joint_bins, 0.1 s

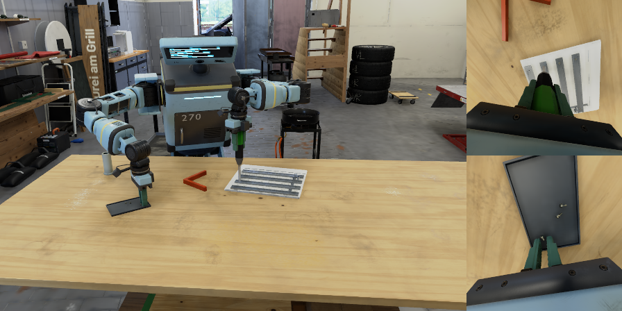R joints 119 50 -108 92 -91 71 117, 542 -310 15, 0 0 -100, -96 -28 0, 12. L joints 124 29 -87 108 95 -93 111, 461 92 170, 0 0 -100, -53 85 0, 33. Torso joints 363. Base. Camera 1881 -287 681, -91 23 -35, 25 97 -2

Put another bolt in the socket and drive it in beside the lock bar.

128 128 128 128 128 128 128 28 128 128 128 128 128 128 128 0 128 128 128 128
